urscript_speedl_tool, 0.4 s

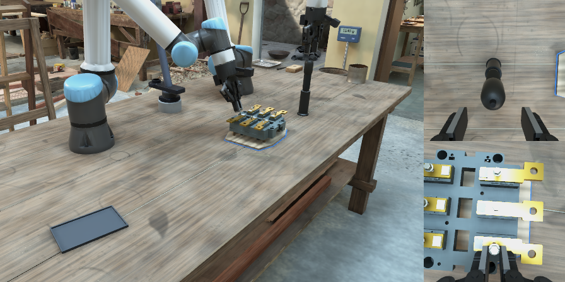R 91 401 1168, 30 93 -18, -53 0 -85, 11. L 389 242 1391, 0 100 0, -65 0 -76, 56. Camera 520, 0 42 91, 100 -1 0

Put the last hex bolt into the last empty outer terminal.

speedl(in_tool([-0.004, 0.000, 0.011, -0.01, -0.02, 0.00]), a=5) # right
rq_move(235) # right
speedl(in_tool([0.000, 0.000, 0.000, 0.00, 0.00, 0.00]), a=5) # left
rq_move(86) # left
